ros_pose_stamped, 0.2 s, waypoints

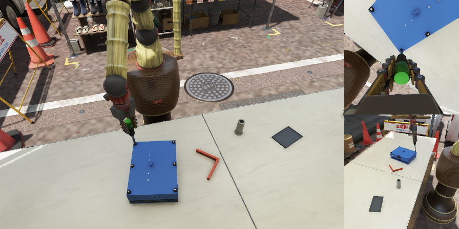R 543 -175 253, -18 0 -98, 71 -69 -14, 30. Base. Camera 1221 -98 961, -70 13 -70, 22 98 -4
pose: {position: {x: 0.5425, y: -0.1749, z: 0.2526}, orientation: {x: -0.915, y: -0.393, z: 0.084, w: 0.039}}
gripper: {position: 0.0300}
base: {forward: 0.0000, left: 0.0000, turn_left: 0.000}

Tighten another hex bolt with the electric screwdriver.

pose: {position: {x: 0.5439, y: -0.1749, z: 0.2514}, orientation: {x: -0.915, y: -0.394, z: 0.080, w: 0.040}}
gripper: {position: 0.0000}
base: {forward: 0.0001, left: -0.0007, turn_left: 0.000}
